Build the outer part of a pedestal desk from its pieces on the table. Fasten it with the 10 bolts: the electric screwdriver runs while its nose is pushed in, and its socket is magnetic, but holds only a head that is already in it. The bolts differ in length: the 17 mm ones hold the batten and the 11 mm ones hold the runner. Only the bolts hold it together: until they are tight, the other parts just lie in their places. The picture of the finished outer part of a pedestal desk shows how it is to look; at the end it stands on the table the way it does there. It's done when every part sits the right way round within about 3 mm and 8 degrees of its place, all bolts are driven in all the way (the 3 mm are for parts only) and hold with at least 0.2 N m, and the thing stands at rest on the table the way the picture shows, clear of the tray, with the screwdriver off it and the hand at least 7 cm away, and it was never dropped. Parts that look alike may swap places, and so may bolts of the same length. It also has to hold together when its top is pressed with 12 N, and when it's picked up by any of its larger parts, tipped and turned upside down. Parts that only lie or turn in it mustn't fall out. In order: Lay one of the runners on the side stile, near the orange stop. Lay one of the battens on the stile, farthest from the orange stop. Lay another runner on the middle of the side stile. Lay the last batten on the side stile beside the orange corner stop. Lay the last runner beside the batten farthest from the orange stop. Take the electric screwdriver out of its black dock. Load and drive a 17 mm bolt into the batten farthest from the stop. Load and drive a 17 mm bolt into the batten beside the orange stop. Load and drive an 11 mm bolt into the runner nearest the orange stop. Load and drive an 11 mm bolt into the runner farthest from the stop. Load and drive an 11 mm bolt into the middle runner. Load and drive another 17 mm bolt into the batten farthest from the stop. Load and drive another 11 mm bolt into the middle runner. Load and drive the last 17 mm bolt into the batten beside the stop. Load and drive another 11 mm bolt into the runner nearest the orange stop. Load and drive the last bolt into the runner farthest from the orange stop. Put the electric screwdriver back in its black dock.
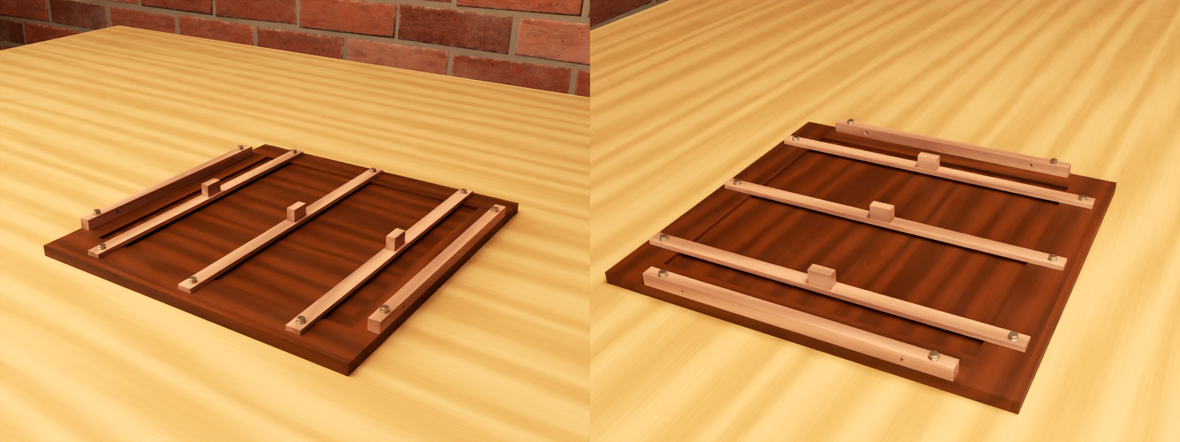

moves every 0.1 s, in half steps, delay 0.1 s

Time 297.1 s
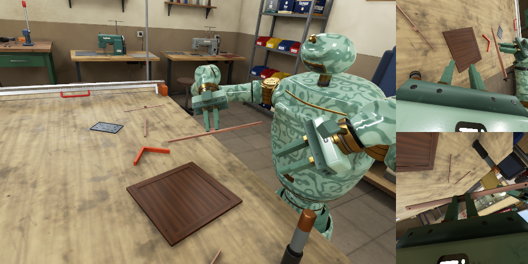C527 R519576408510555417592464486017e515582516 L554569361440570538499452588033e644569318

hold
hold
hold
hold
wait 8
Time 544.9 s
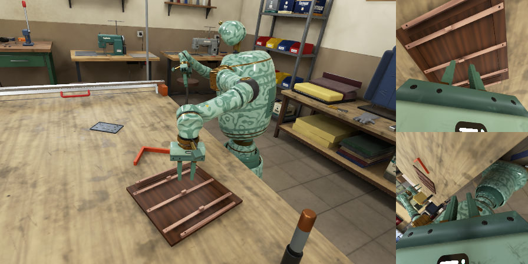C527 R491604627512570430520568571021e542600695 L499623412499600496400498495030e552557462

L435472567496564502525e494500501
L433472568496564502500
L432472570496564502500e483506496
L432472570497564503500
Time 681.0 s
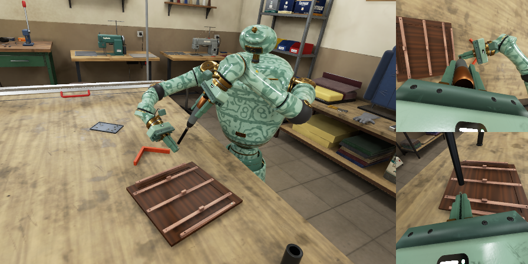C527 R491623453568549445445485418002e454596555 L505578447444582503465473590030e599569447

L504518505
L506516504
L506512504
L503508503
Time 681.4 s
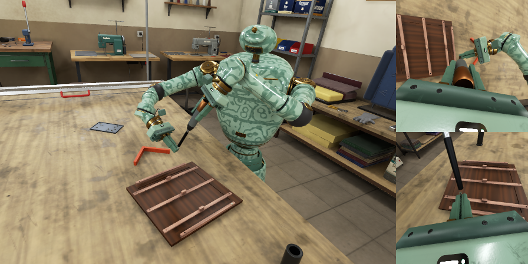C527 R491623453568549445445485418002e454596555 L506581447444582503465473590030e600572446

L500506500
L497504497
L497502499
R501496502 L503502507
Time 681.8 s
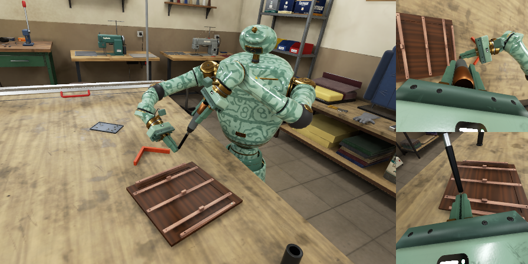C527 R491623453568550445445485418002e454596555 L506583447444582503465473590030e601574447

L506502508
L498500501
L495500498
L500500504
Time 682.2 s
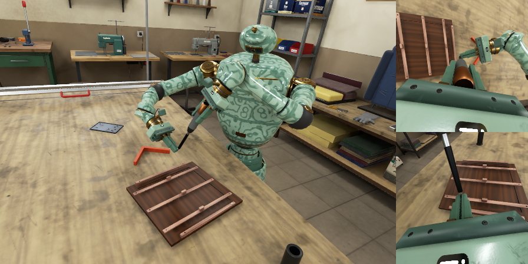C527 R491623453567550446445485418002e454596555 L506584447443582503465472590030e601574446

hold
L499498498
L495496498
L498498505
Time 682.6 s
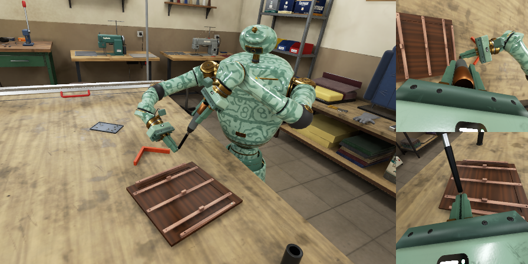C527 R491623453567550446445485418002e454596555 L506583447443582503465472590030e601574446

L501498508
L498496501
L496496495496512502500
L501498502484534504500
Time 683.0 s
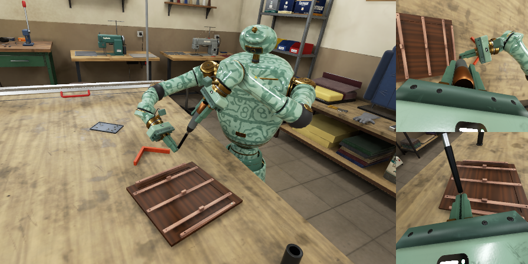C527 R491623453567550445445485418002e454596555 L506583448444583503465473590030e600573447

L505500507475554508500
L502500506471566508500
L500500504468572507500
L501500508466576508500
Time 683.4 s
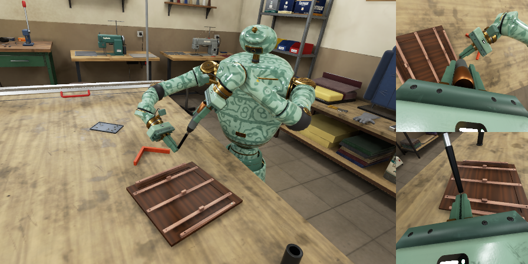C527 R491623453568550446445485418002e454596555 L506583448442581511501487599030e600576447

L501502508467574510500
L502500506467574510500
L502500504475554506500
L501498502494512502500
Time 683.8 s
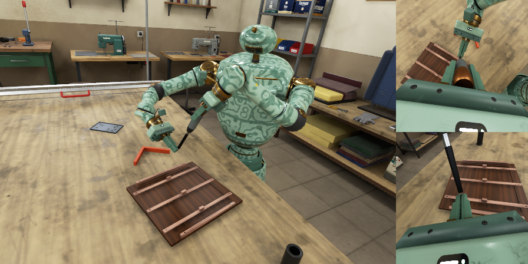C527 R491623453567550446445485418001e454596555 L506583449447582523555513583030e596578449

L501498502506484499500
hold
hold
hold
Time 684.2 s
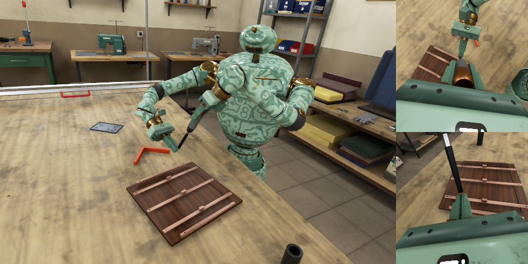C527 R491623453567550446445485418002e454596555 L506583449447582523556514582030e597578449

hold
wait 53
L500498500500498500500
L498498501510480498500e499506503
L497500499520456496500
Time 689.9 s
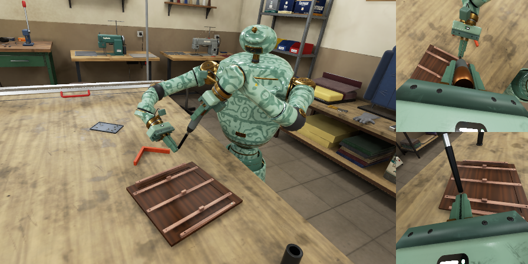C527 R491623453567550445445485418002e454596555 L506583449447582522554513583030e597577449

L500500500524444494500
L503502501525442494500
L501500502525442494500
L497500499525442494500
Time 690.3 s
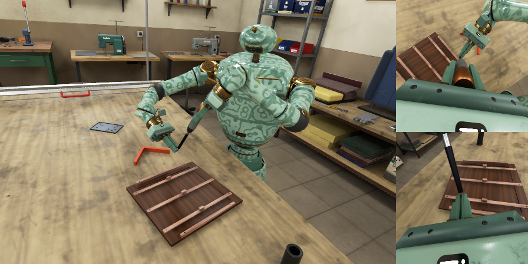C527 R491623453567550446445485418002e454596555 L506583448443581514515494599030e599578448

L499500498525442494500
L502500499525442494500
L502500499525442494500
L500500500525446494500
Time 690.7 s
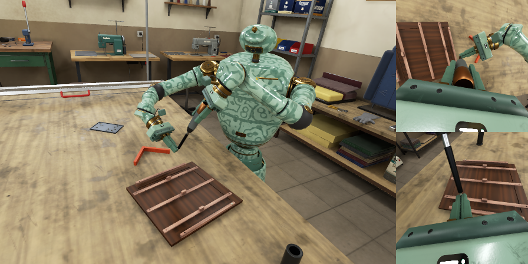C527 R491623453567550446445485418001e454596555 L506583448443582504471475592030e601574447

L501500502510476498500
L500498504493514503500
L499498503490524502500
hold
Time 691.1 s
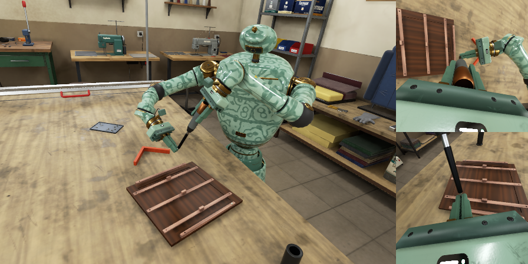C527 R491623453567550446445485418002e454596555 L506583448444583502462472588030e601572446

hold
hold
L501500502
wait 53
L503496501
L504490498
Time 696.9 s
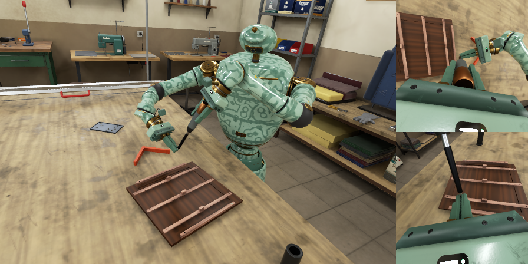C527 R491623453567550446445485418002e454596555 L506583448444583503465473590030e601573446

L505486496
L504482494
L503482492
L501482493
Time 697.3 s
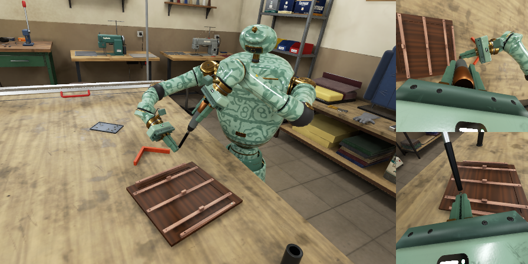C527 R491622453568549445445485418002e454596555 L506581447444583503465473589030e601571446

L498488496
R501500502 L500494500
hold
L503496501
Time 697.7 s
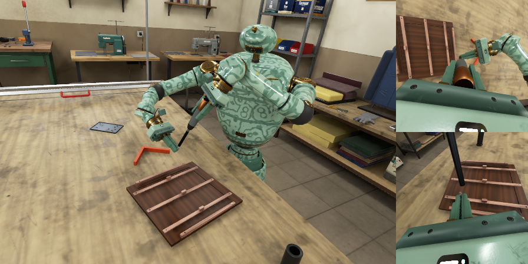C527 R491622453568549445445485418002e454596555 L506579446444583503465473590030e601570446

hold
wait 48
L502502504
L501508506
L501512508
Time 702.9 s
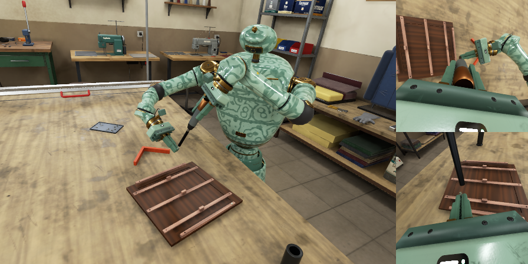C527 R491623453568549445445485418002e454596555 L506580446444583503465473590030e601570446

L500508511
L500504511
L501504508e498512501
R500498500 L501504502
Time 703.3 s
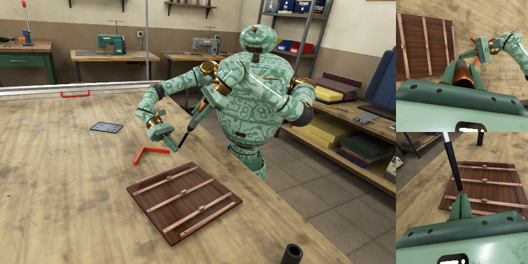C527 R491623453568549445445485418002e454596555 L506582447444583503465473590030e601572446

L498502494
L499500498
L504500509
hold
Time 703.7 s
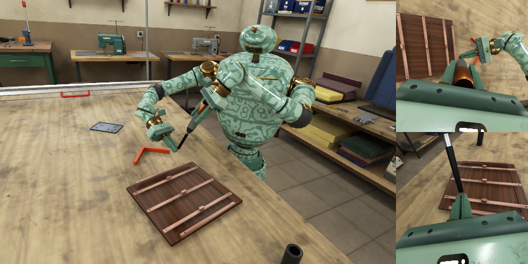C527 R491623453568550446445485418002e454596555 L506583447444583503465473590030e600573447

L497498499
hold
L500500504
hold
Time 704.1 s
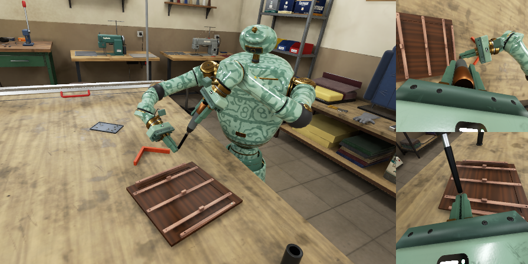C527 R491623453568550445445485418002e454596555 L505583447444583503465473590030e600573447

L497500499
L495500498
L501500506
L501498508
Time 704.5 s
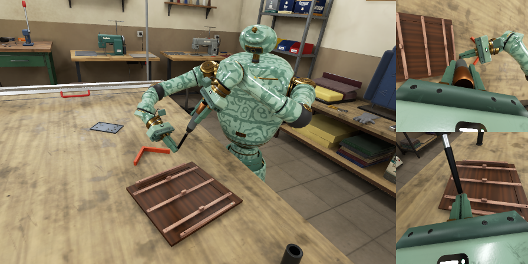C527 R491623453567550445445485418002e454596555 L505584447444583503465473589030e600573447

L496498500
L495498498496514502500
L500500504485538506500
L504502509475558508500
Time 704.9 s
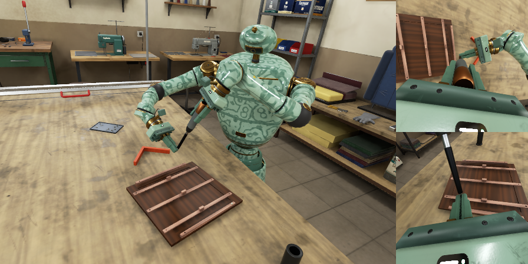C527 R490623453567550445444485418002e454596555 L505583448444583504468474591030e600573447

L501500508471568508500
L499502507469574509500
L501502506467576510500
L503502507467576510500
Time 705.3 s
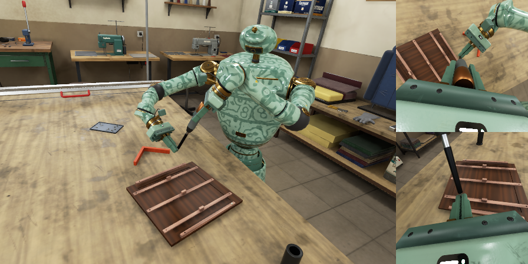C527 R491623453567550446445485418002e454596555 L505583449443581514517495598030e599577448

L502500506468576507500
L500500504478552505500
L501498502498508501500
L501498502508484499500
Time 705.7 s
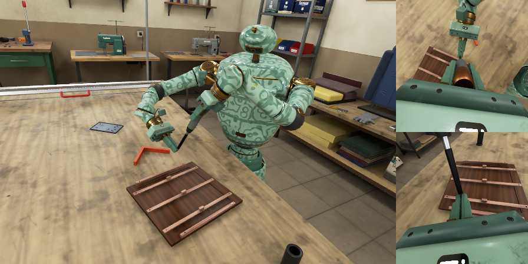C527 R491623453568550445445485418002e454596555 L506584449448582524562516577030e595577449

hold
hold
L501498502
hold
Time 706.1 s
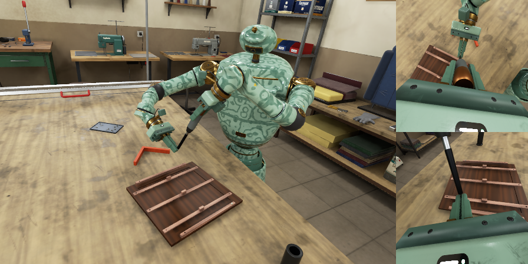C527 R491623453568550446445485418002e454596555 L506584449447582523556514582030e596577449

hold
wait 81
R501498502500500500514
R501498502500500500510
hold
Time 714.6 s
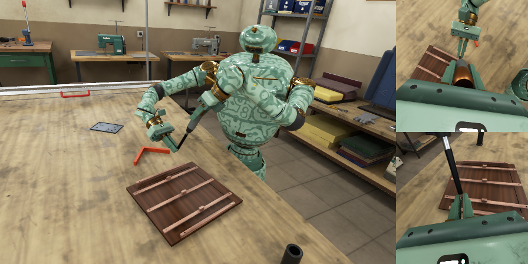C527 R491623453568550446445485418016e454596555 L506584449447582523556513582030e596577449

hold
hold
R496496506 L504490500
R486494513 L507480501500498500500e498494501
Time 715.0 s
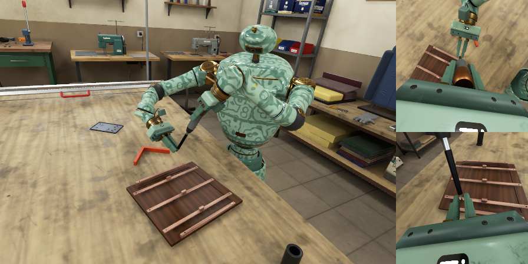C527 R491623453568550446445485418012e454596555 L506584449447582523556513582030e596577449

R471492523493494509500 L498484510499492492500
R458490535483484522500 L483496520496482480500
R451496543477476534500 L465518526494472470500
R447500544472468542500 L457536527496468465500
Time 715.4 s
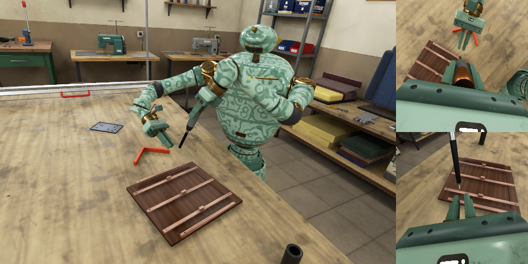C527 R483621459566553446454473416012e453594559 L503583452454587517549509586030e593573451

R446504547469462546500 L462540523499468466500
R445506549469460546500 L473536518498470470500
R445506549471460545500 L483532516499476477500
R446506547471458545500 L490530513499484483500
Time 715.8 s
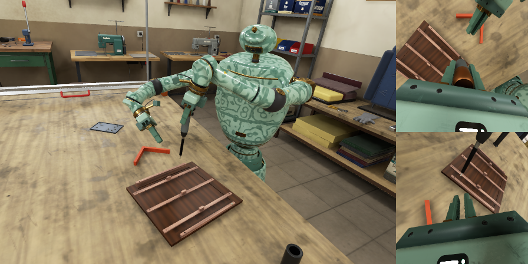C527 R471623469561562451492443418012e451592566 L496592456475597508529500596030e579564461

R446506547473456544500 L495524509501490491500
R447508549475454543503 L498516505
R447510549476454541500 L501508502500500500500
R445508549476452541500
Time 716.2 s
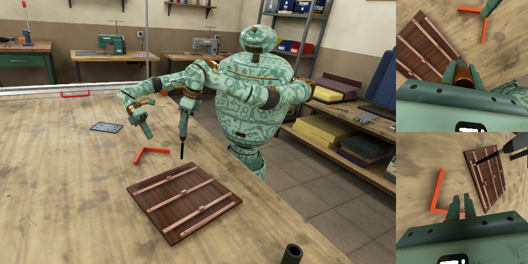C527 R458625479554572456538433437015e450591571 L494597458480598507523498597030e574565465

R444508548476450541495e497486519
R445510545478450540500 L501496502
R446510547481448538500
R446510551483446538500
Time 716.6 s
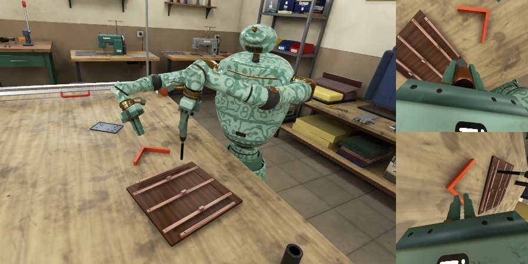C527 R445627489547580462575441470010e449588576 L494597458480598507524498597030e574565465

R445510554483446536500
R447508555483446536500
R449508554484444535500
R449508550488442533500
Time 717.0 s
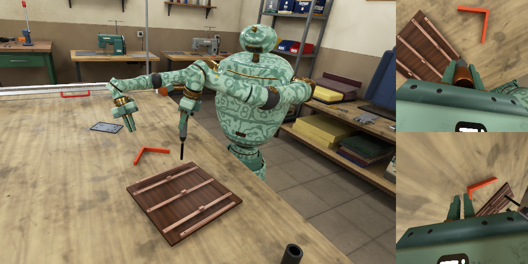C527 R433629501539587468592463512010e449587580 L494597458481598507524498597030e574565465

R447510549489442531500
R446508547489440531500
R446508547491440530500
R449506548492440527500
